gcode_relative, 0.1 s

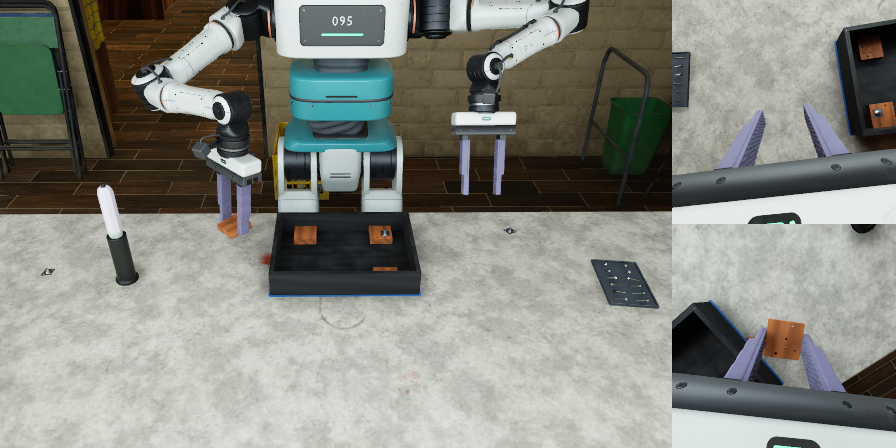R 507 -239 97, 7 -7 -100, -72 -70 0, 51. L 460 300 151, 42 0 -91, 0 -100 0, 59. Base. Camera 1538 -31 781, -83 1 -56, 1 100 0

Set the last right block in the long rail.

T1 G91 G1 X5.9 Y12.9 Z0.0 A-0.1 B-0.4 C4.1 S41.1
